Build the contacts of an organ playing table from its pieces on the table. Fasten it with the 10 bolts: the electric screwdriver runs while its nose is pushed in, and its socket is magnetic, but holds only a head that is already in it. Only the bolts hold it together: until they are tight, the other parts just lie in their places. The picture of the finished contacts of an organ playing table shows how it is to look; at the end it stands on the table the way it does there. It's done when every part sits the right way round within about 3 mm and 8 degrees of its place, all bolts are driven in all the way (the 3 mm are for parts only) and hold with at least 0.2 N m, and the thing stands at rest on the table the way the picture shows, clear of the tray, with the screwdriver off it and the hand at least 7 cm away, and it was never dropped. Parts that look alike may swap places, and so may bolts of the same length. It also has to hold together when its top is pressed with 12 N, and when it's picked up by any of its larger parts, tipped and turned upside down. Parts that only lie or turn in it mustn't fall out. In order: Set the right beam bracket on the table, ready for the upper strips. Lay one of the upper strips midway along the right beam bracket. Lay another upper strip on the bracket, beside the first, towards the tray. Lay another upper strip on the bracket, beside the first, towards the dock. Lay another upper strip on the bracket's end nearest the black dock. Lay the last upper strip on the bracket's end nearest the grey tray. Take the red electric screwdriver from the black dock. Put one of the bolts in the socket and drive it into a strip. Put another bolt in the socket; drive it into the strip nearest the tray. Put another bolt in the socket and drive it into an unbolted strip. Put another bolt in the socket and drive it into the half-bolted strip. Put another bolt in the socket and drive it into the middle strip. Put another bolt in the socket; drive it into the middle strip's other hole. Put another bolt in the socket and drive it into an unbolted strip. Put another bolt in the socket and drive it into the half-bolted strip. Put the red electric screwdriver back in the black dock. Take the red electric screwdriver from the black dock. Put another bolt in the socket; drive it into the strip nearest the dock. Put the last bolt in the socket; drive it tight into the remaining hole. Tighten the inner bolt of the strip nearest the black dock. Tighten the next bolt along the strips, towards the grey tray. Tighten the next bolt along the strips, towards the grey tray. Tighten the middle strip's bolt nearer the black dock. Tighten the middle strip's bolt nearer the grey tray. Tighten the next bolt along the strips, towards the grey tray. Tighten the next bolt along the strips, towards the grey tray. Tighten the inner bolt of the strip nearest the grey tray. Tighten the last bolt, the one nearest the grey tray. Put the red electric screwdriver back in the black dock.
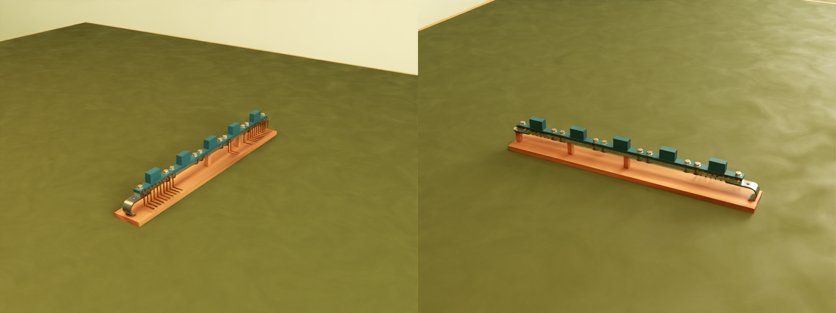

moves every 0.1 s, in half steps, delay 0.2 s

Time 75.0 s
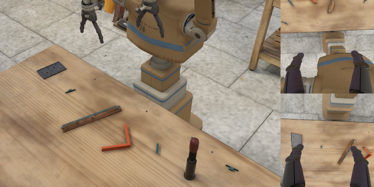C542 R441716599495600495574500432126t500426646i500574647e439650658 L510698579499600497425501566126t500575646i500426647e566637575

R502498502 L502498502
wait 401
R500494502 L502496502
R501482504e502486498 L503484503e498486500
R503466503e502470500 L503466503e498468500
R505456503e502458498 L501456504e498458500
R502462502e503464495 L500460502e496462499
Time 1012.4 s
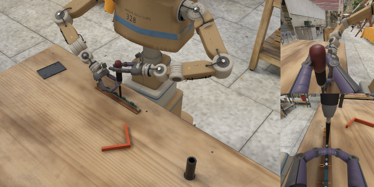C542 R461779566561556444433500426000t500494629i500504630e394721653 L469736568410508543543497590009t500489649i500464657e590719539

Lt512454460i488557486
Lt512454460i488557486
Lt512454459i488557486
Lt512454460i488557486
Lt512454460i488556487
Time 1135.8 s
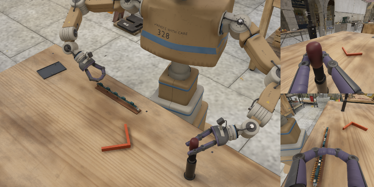C542 R446766572568556452442500418000t500493629i500504630e420703658 L544744452402511486485500599027t500490649i500446655e643717512

L502458500t500451458i500575487
L502442502t500449455
L502432502t500450457
L500422502t500448454i500573485
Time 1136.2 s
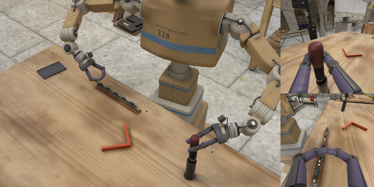C542 R446766572567556452442500418000t500493629i500504630e420703659 L544739452402511485485500599024t500491650i500451656e644715512

L500420502t500449456
L501420504498502500500t500447453i500573484
L503422503t500448454
L503438503t500447451i500574483
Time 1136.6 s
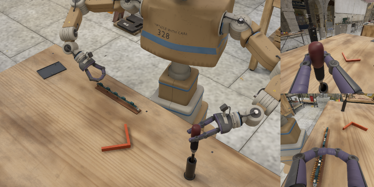C542 R446766572567556452442500418000t500493629i500504630e420703659 L544724452402511485485501599023t500492650i500453656e647709512

L502460502t500447453
L500480502t500446450
L500488502t500447452i500573482
Lt500445450
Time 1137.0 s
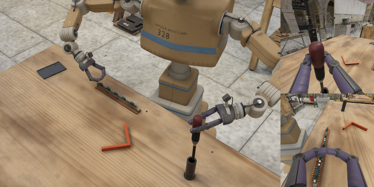C542 R446766572567556452442500418000t500493629i500504630e420703659 L544714452402511486486501599021t500492651i500455656e648704511

Lt500446452
Lt500445450i500572481
Lt500446452
Lt500445450
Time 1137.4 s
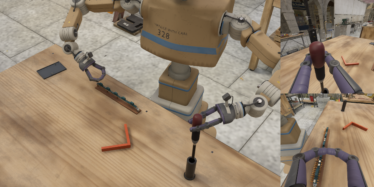C542 R446766572567556452442500418000t500493629i500504630e420703659 L544713452402511486486501599020t500493651i500457656e648704511

Lt500445452
R500496502 Lt500445450
Lt500445452
Re498514502 Lt500445450
R502498502 Lt500445453
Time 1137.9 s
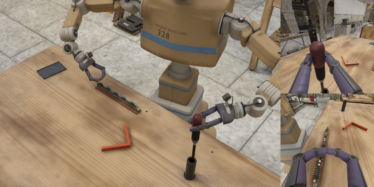C542 R446765572567556452442500418000t500493629i500504630e420703659 L544713452402511486486501599019t500494651i500458656e648704511

Re499520504 Lt500445451
Lt500445453
Lt500444451
Lt500445453
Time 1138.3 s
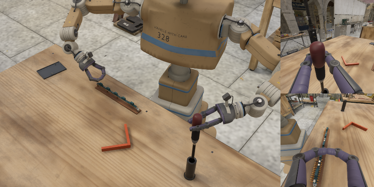C542 R446766572567556452442500419000t500493629i500504630e420705660 L544714452402511486486501599019t500494651i500458656e648706510

Lt500445451
Lt500446454
Lt500445452
Lt500446454
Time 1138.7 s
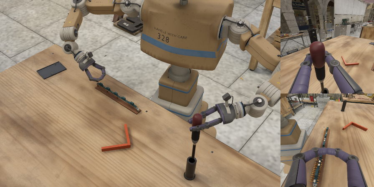C542 R446765572567556452442500418000t500493629i500504630e420706660 L544713452402511486486501599019t500494651i500458656e648707510

Lt500445452
Lt500446454
L501496504t500445452
L495496513t500446454
L487498527500504498500t500445452
L474496551500508498500t500446455
L460494570499512496500t500445453e497496497
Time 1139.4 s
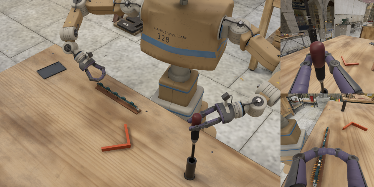C542 R446765572567556452442500418000t500493629i500504630e420706660 L543713453402511486486501599019t500494651i500458656e648707511

L450494584501514496500t500446455
L449494588502516498500t500445453
L448494591502516498500t500446456
L449496588500516498500t500445453
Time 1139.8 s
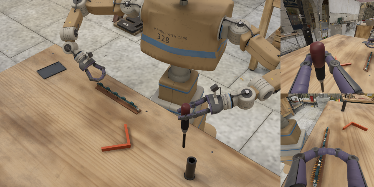C542 R446765572567556452442500418000t500493629i500504630e420706660 L534713468401514494494501600019t500494651i500459657e649707511

L451496586500516500500t500446456
L453498586502516500500t500445453e473504487
L451496588502516500500t500446456
L449496588500516500500t500445454
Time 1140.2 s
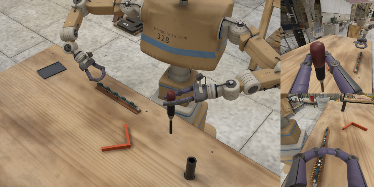C542 R446765572567556452442500418000t500493629i500504630e420706660 L523713486401514505505500600019t500495651i500459657e645709509

L448498591500516502500t500446456
L449498588500516502500t500445454
L451496586500516502500t500446456e448508487
L449496587502516502500t500445454
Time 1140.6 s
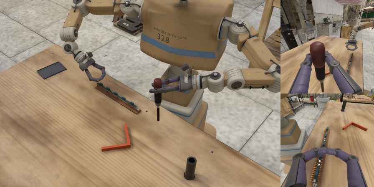C542 R446765572567556452442500418000t500493629i500504630e420706660 L512713505402514517517499599019t500495651i500459657e638711506

L451496586503514503500t500446456
L454498581501514504500t500445454
L468496560501510504500t500446456
L478496541500506502500t500445454
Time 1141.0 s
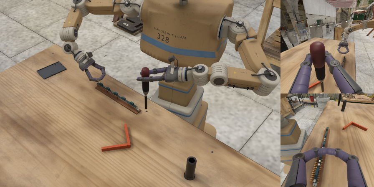C542 R446766572568556452442500418000t500493629i500504630e420706660 L501713523405512527527498596019t500495651i500459657e626713504

L492496522500504502500t500447456
Lt500445454i500569481e495494497
Lt500447456
Lt500446454
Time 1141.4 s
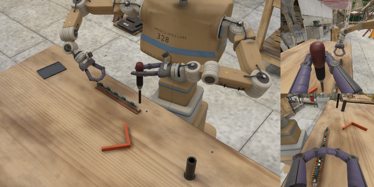C542 R446765572568556452442500418000t500493629i500504630e420706660 L496713531406510532532497595019t500494651i500459657e619716503

Lt500447457
Lt500446454
Lt500447457
Lt500446454
Lt500447457
Lt500446454 B500497492
Lt500447457 B499491478
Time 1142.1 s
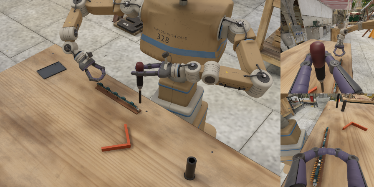C542 R446765572568556452442500418000t500493629i500504630e420706660 L496713531406510532532497595019t500494651i500459657e619715503

Lt500446454 B498483462
Lt500447457 B497477448
Lt500446454 B497473437
Lt500447457 B496470430
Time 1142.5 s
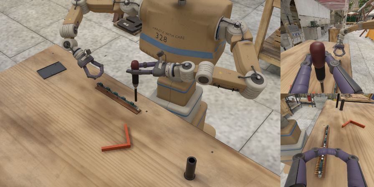C542 R441765580564556448437500422000t500493629i500504630e420706670 L489713536408510538538497593019t500494651i500459657e609715501

Lt500446454 B496470429
Lt500447457 B496471432
Lt500446454 B497474439
Lt500447457 B498479450
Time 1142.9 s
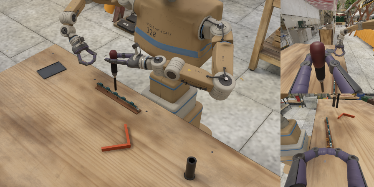C542 R427766610554556437424500435000t500493629i500504630e424706702 L466713558417511555555497584019t500494651i500459657e578715500

Lt500446454 B499485467
Lt500447457 B499493485
Lt500446454
Lt500447457
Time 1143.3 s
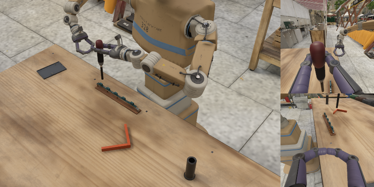C542 R421766633544556430415500447000t500493629i500504630e430706725 L451713577426511566566498575019t500494651i500459657e554715503

Lt500446454
Lt500447457
Lt500446454
Lt500447457
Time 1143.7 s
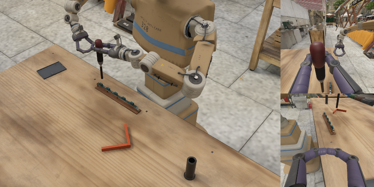C542 R421765634543556429415500448000t500493629i500504630e431706726 L451713577426510566567497575019t500494651i500459657e553715503

Lt500446454
Lt500447457
Lt500446454i500568482
Lt500447457
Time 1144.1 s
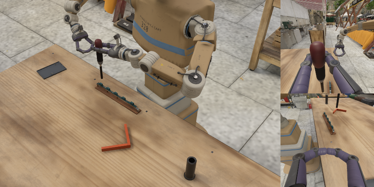C542 R421765634543556429415500448000t500493629i500504630e431706726 L451713577426510566567497575019t500494651i500459657e553715503

Lt500446454
Lt500447457
Lt500446454
Lt500447457
Lt500446454
Lt500447457
Lt500446454
Lt500447457
Lt500446454
Lt500447457
Lt500446454
Lt500447457
Lt500446454
Lt500447457
Lt500446454
Lt500447457
Lt500446454
Lt500447457
Lt500446454
Lt500447457
Lt500446454
Lt500447457
Lt500446454
Lt500447457
Lt500446454
Lt500447457
Lt500446454
Lt500447457
Lt500446454
Lt500447457
Lt500446454
Lt500447457
Lt500446454
Lt500447457
Lt500446454
Lt500447457
Lt500446454
Lt500447457
Lt500446454
Lt500447457
Lt500446454
Lt500447457
Lt500446454
Lt500447457
Lt500446454
Lt500447457
Lt500446454
Lt500447457
Lt500446454
Lt500447457
Lt500446454
Lt500447457
Lt500446454
Lt500447457
Lt500446454
Lt500447457
Lt500446454
Lt500447457
Lt500446454
Lt500447457
Lt500446454i500567483
Lt500447457
Lt500446454
Lt500447457
Lt500446454
Lt500447457
Lt500446454
Lt500447457
Lt500446454
Lt500447457
Lt500446454
Lt500447457
Lt500446454
Lt500447457
Lt500446454
Lt500447457
Lt500446454
Lt500447457
Lt500446454
Lt500447457
Lt500446454
Lt500447457i500568482
Lt500446454
Lt500447457
Lt500446454
Lt500447457
Lt500446454
Lt500447457
Lt500446454
Lt500447457
Lt500446454
Lt500447457
Lt500446454
Lt500447457
Lt500446454
Lt500447457
Lt500446454
Lt500447457
Lt500446454
Lt500447457
Lt500446454
Lt500447457
Lt500446454
Lt500447457
Lt500446454
Lt500447457
Lt500446454
Lt500447457
Lt500446454
Lt500447457
Lt500446454
Lt500447457
Lt500446454
Lt500447457
Lt500446454
Lt500447457
Lt500446454
Lt500447457
Lt500446454
Lt500447457
Lt500446454
Lt500447457
Lt500446454
Lt500447457
Lt500446454
Lt500447457
Lt500446454
Lt500447457
Lt500446454
Lt500447457
Lt500446454
Lt500447457
Lt500446454
Lt500447457
Lt500446454
Lt500447457
Lt500446454
Lt500447457
Lt500446454
Lt500447457
Lt500446454
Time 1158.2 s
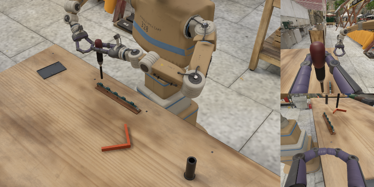C542 R421765634543556429415500448000t500493629i500504630e431706726 L451713577426510566567497575019t500494651i500459657e553715503

Lt500447457
Lt500446454
Lt500447457
Lt500446454
Lt500447457
Lt500446454
Lt500447457
Lt500446454
Lt500447457
Lt500446454
Lt500447457
Lt500446454
Lt500447457
Lt500446454
Lt500447457
Lt500446454
Lt500447457i500567483
Lt500446454
Lt500447457
Lt500446454
Lt500447457
Lt500446454
Lt500447457
Lt500446454
Lt500447457
Lt500446454
Lt500447457
Lt500446454
Lt500447457
Lt500446454 B500496505
Lt500447457 B501483517
Lt500446454 B503468533
Lt500447457 B504459543
Lt500446454 B504460543
